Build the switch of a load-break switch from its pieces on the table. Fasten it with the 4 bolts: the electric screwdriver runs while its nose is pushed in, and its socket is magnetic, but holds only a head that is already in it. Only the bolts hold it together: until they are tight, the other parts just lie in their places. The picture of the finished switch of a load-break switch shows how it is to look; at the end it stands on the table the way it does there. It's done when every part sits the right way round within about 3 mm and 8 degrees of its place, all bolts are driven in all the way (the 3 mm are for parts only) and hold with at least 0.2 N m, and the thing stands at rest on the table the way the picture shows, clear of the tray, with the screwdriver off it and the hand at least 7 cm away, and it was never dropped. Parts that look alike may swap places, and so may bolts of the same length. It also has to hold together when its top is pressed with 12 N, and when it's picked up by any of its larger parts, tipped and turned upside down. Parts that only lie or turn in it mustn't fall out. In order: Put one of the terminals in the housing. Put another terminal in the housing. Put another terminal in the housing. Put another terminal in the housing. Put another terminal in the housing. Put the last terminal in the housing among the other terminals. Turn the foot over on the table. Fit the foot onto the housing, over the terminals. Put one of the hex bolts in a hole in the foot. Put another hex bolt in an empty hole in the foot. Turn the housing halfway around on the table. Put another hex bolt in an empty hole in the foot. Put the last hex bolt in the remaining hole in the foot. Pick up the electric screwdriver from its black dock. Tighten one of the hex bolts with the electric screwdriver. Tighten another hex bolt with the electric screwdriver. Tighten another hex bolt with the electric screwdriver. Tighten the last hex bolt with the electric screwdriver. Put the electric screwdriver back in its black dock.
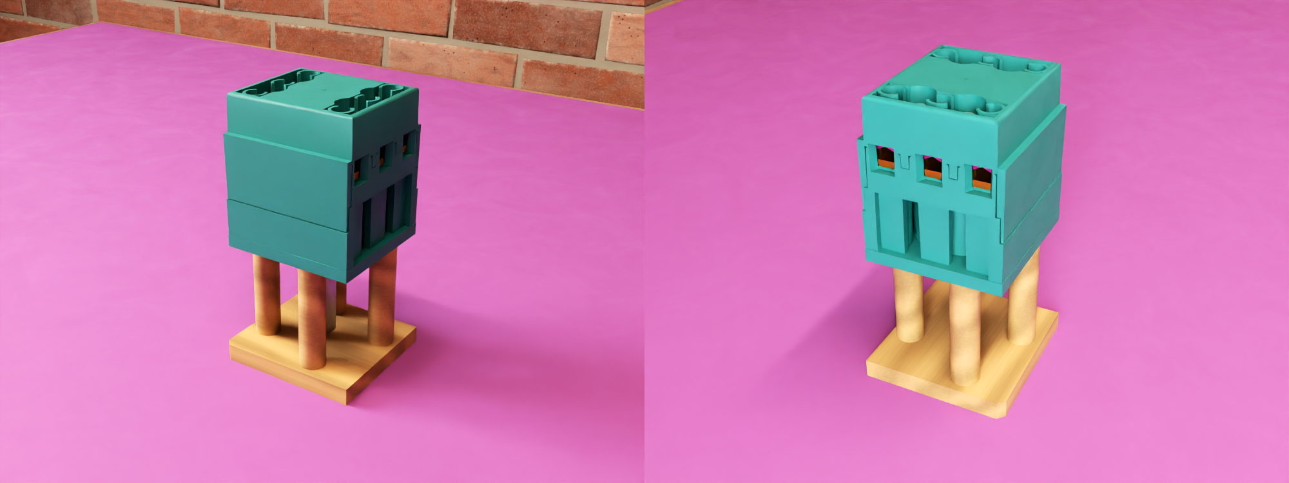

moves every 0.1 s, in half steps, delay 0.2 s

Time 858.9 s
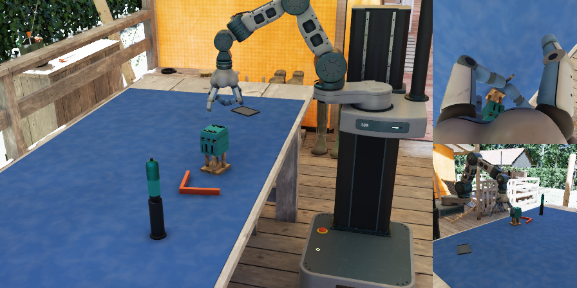C524 R504666722499600500575501434003t500489627i598500655m500511627r403500656e568568716

R486494396500492500500
R484500395500492500500
R486502396500490500500
R489502398500490500500
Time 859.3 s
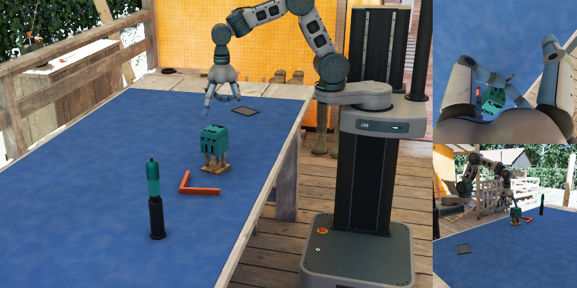C524 R502660704500600500578501438003t500489627i598500655m500511627r403500656e569568708

R490502397500492500500
R492500401498492499500
R489500408497492501500
R491510434499494502500
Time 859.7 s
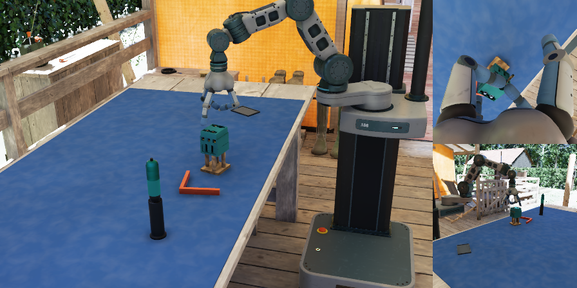C524 R499660683500600501582500443003t500489627i598500655m500511627r403500656e565571697

R494524459
R495532482
R498532496
R501522503
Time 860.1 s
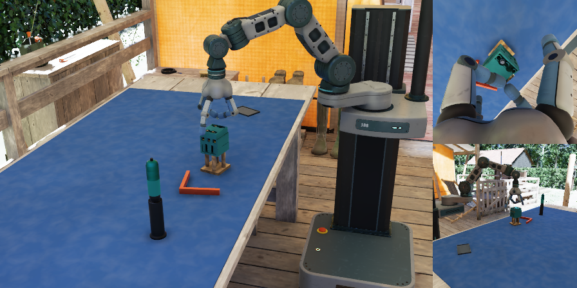C524 R498663668500600501584500447003t500489627i598500655m500511627r403500656e562574689

hold
hold
R500500500
hold
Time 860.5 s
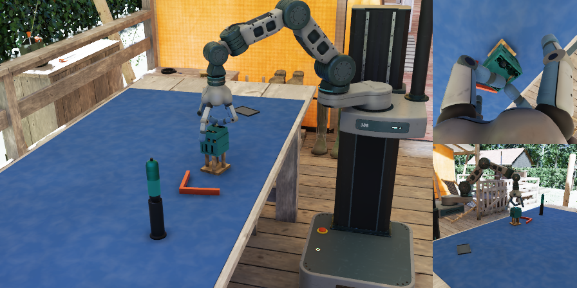C524 R497667668500600500584500446003t500489627i598500655m500511627r403500656e561575689

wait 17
R500500500497498501500
R499502502492500504500
R499502504487500508500
R499500504479500513500
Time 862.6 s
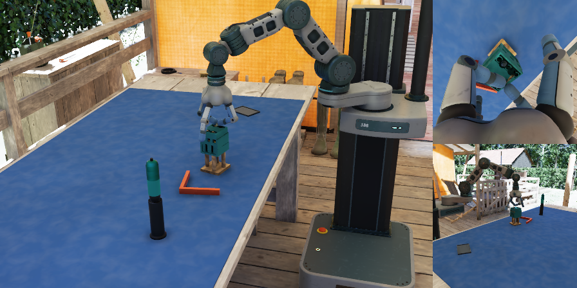C524 R497667668499600499585500447003t500489627i598500655m500511627r403500656e561575689

R499498502474500517500
R500498500471500519500
R502498501468500519500t500503498
R503498502469500518500
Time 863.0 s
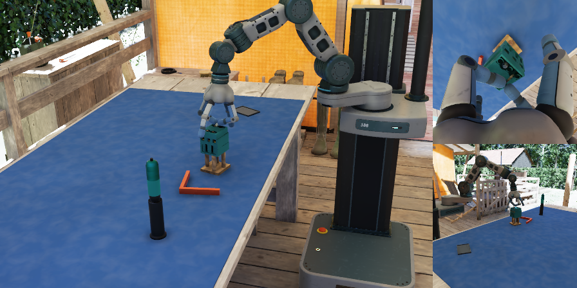C524 R497668668490598484585501447003t500489627i598500655m500511627r403500656e564572695

R502496504472500517500
R501498503477500513500
R501500503483500510500
R499502502491500506500
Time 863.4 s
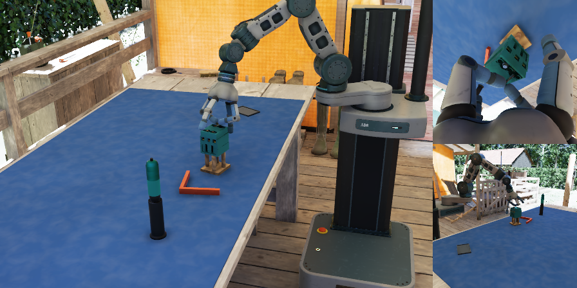C524 R497667668478591465585500447003t500489627i598500655m500511627r403500656e568568703

hold
R501504503
R501506503
R501506503
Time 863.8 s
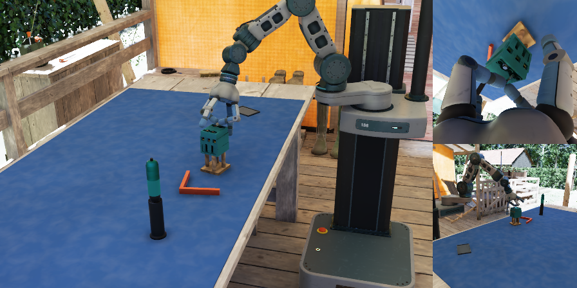C524 R496667668474588460585500447003t500489627i598500655m500511627r403500656e569568706

R502506501m500495497
R503506502
R502506504
R501504503m500495496
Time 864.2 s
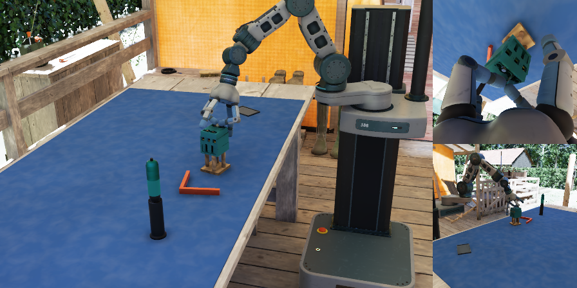C524 R497669668474588460585500447002t500489627i598500655m500511627r403500656e568568706

Rm500495495
R500502500
hold
hold
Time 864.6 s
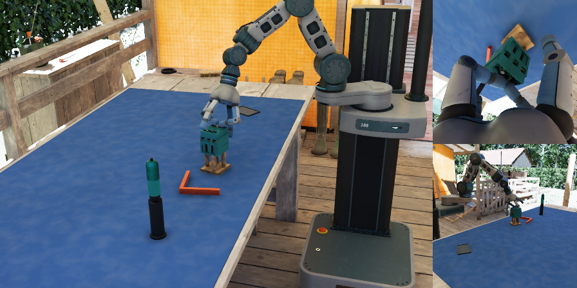C524 R497669669474588460585500447002t500489627i598500655m500511628r403500656e568568706

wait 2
Rt500501499m500498498
Rt500499500m500501500
Rt500497500m500503500
Rt500495500m500505500
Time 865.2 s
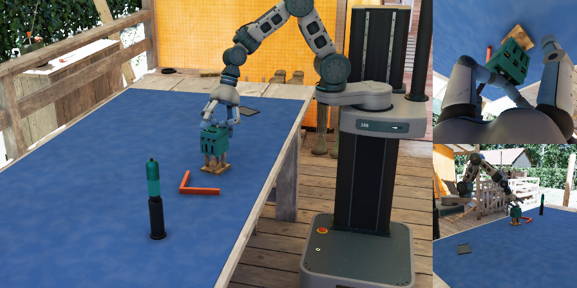C524 R497670669475588460585500447003t500489627i598500655m500511627r403500656e568568706

Rt500494500i509500496m500506500r491500495
Ri515500492r485500492
Ri515500491r485500491
Ri514500490r486500490
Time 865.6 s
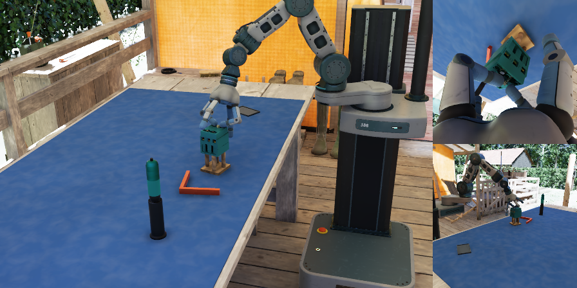C524 R497670669474588460585500447013t500484627i602500654m500516627r399500654e568568706

Ri512500491r487500490
Ri510500492
Rr494500495
Ri503500497r496500497
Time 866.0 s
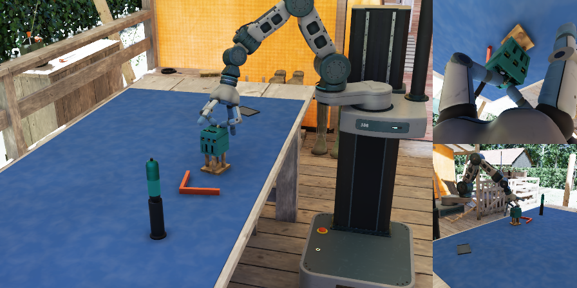C524 R497670669475588460585500447016t500482627i619500642m500518627r381500642e568568706

hold
hold
hold
hold
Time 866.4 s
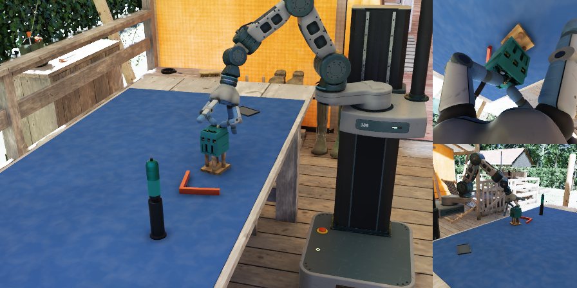C524 R497670669474588460585500447016t500482627i624500639m500518627r376500638e568568706

R502492501501500498500
R504484505
R503482502513500492500
R504486498528500483500
R502490487541500475500
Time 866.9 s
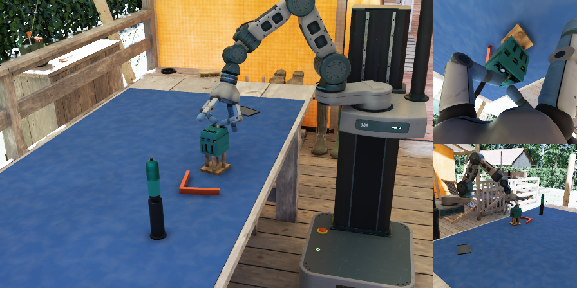C524 R497668670475589461585500447016t500482627i624500639m500518627r376500638e569568706

R500492486547500469500
R499492487542500473500
R499494490533500479500
R502496494522500488500
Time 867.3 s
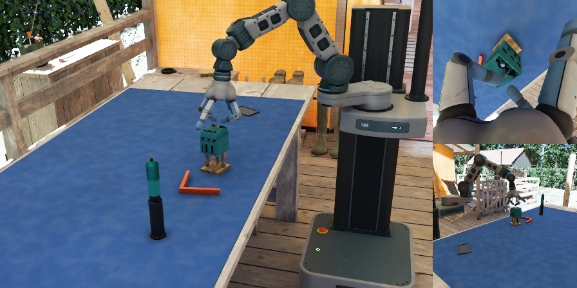C524 R498666669492599488585500447016t500482627i624500638m500518627r376500638e566570697

R502498497511500495500
hold
hold
hold
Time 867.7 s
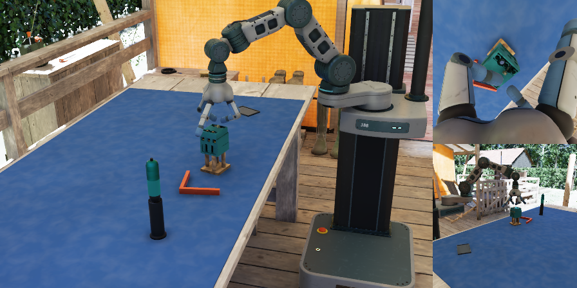C524 R498665668500600500584500446016t500482627i624500638m500518627r376500638e563574689

hold
hold
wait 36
R499506504500502500500
R498516511500506500500
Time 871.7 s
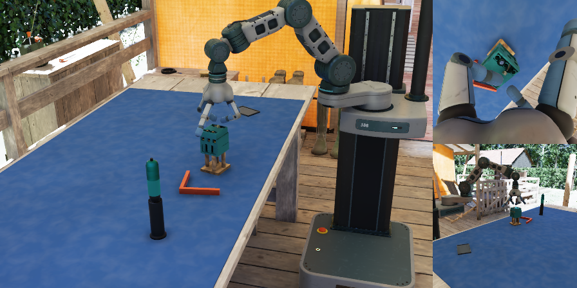C524 R498665668500600500585500447016t500482627i624500638m500518627r376500638e563574689

R497520512500508500500
R496518509500506500500
R497516505500504500500
R498514503
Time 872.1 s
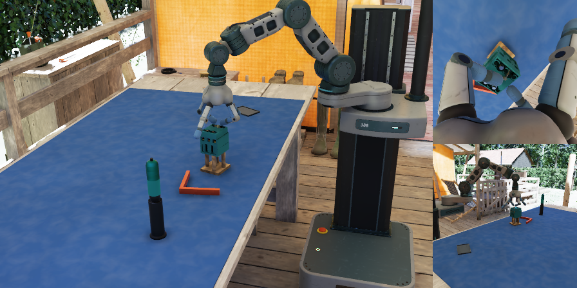C524 R498668670500600500582500443016t500482627i624500638m500518627r376500638e562575689

R497510501
R500504500
hold
hold
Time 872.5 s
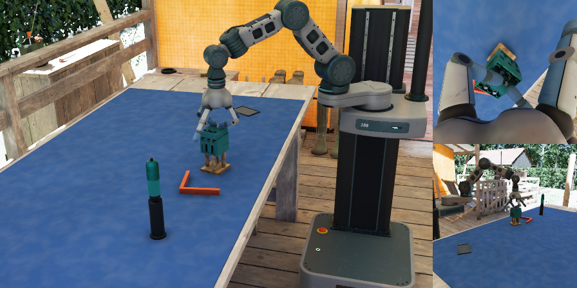C524 R497671670500600500582500442016t500482627i624500638m500518627r376500638e560576689

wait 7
Rt500505500m500495500
hold
Rt500505500m500495500
Rt500505500m500495500
Rt500505500m500495500
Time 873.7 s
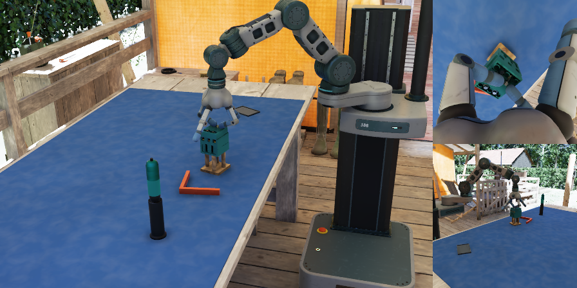C524 R497671670500600500582500442009t500486628i624500638m500515627r376500638e560576689

Rt500505500m500495500
Rt500501499m500498498
Rt500501497i497500503m500496495r503500503
Rt500501496i493500506r507500506
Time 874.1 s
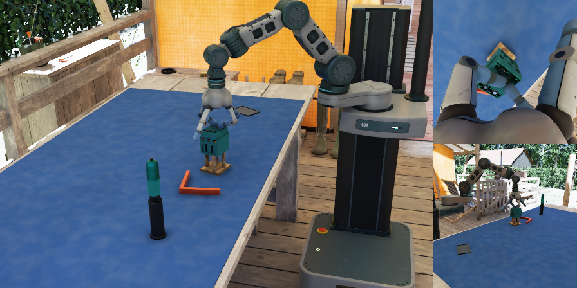C524 R497670670500600500582500442002t500490629i624500638m500512629r376500638e560576689

Ri493500506r507500506
Rt500502498i493500506m500497497r507500506
Ri493500505r507500505
Ri494500505r507500505
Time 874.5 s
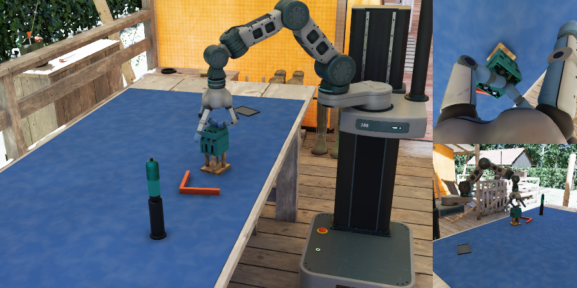C524 R497671670500600500582500442003t500489627i619500643m500511628r381500643e560576689

hold
Ri496500503r506500504
Ri499500500r505500503
Ri501500499m500497497
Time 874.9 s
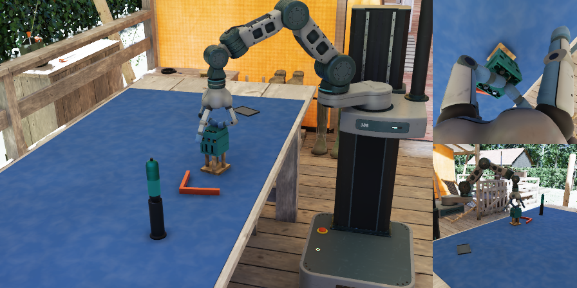C524 R497671670500600500582500442003t500489627i612500648m500511628r389500648e560576689

Rr503500502
Rr503500502
Rr503500502
Rr501500500
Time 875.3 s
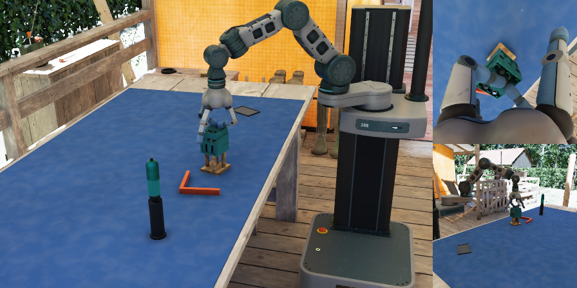C524 R497671670500600500582500442003t500489627i611500649m500511628r394500651e560576689

hold
Rr501500500
R500498500r502500501
hold
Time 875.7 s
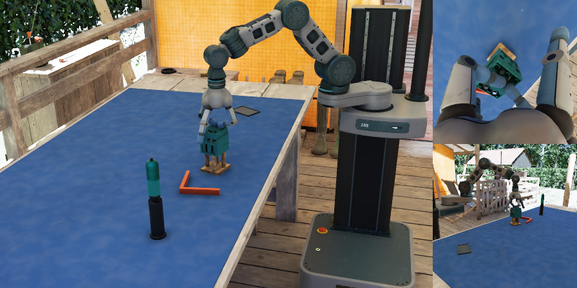C524 R497671670500600500582500442003t500489627i612500648m500511628r396500653e560576689

R501496498497500501500
R501496498496500502500
hold
Rt500502499
